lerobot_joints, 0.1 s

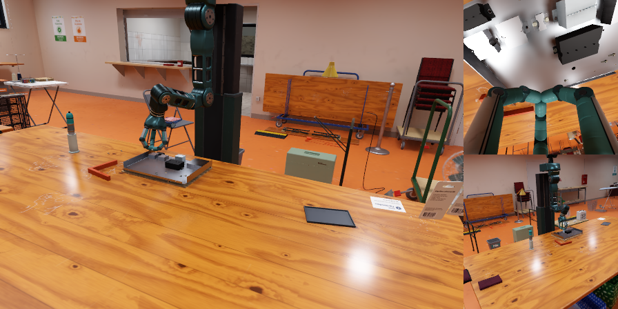R joints 8 -10 115 -27 -112 -56, 341 -74 84, 32 4 -95, 69 67 26, 0, tips 0 -8 136, 8 5 136, -7 4 135. Torso joints 753. Base. Camera 1257 692 494, -86 -38 -34, -41 91 5
{"j1.pos": 8.4, "j2.pos": -9.6, "j3.pos": 115.2, "j4.pos": -27.4, "j5.pos": -111.8, "j6.pos": -56.3, "grip.pos": 0, "thumb_x.pos": 0.0, "thumb_y.pos": -7.6, "thumb_z.pos": 135.8, "index_x.pos": 7.8, "index_y.pos": 4.5, "index_z.pos": 136.0, "middle_x.pos": -7.3, "middle_y.pos": 4.2, "middle_z.pos": 135.4, "t1.pos": 753.0, "forward.pos": 0.0, "left.pos": 0.0, "turn_left.pos": 0.0}

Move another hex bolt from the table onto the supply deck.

{"j1.pos": -0.2, "j2.pos": -8.0, "j3.pos": 113.2, "j4.pos": -32.6, "j5.pos": -111.3, "j6.pos": -66.4, "grip.pos": 0, "thumb_x.pos": 0.0, "thumb_y.pos": -6.1, "thumb_z.pos": 134.4, "index_x.pos": 2.9, "index_y.pos": 1.6, "index_z.pos": 132.9, "middle_x.pos": -4.5, "middle_y.pos": 2.3, "middle_z.pos": 133.2, "t1.pos": 753.0, "forward.pos": 0.1, "left.pos": 0.0, "turn_left.pos": 0.0}
